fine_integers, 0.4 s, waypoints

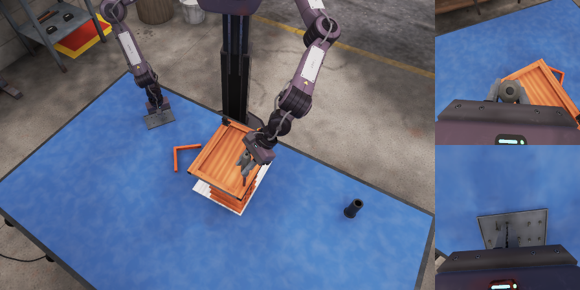R 337 -303 15, 0 0 -100, 57 -82 -1, 2. L 712 181 321, 37 -45 -81, -77 -64 0, 29. Base. Camera 1208 247 1186, -54 -16 -83, -23 97 -4
33676,-30281,1503,-29912,-9435,41,176,71154,18101,32129,25041,-11690,8018,2886,0,0,0

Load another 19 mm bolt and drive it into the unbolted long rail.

33731,-30273,2873,-29920,-9430,71,474,71075,18148,31529,25030,-11663,8007,10,2,-7,-3
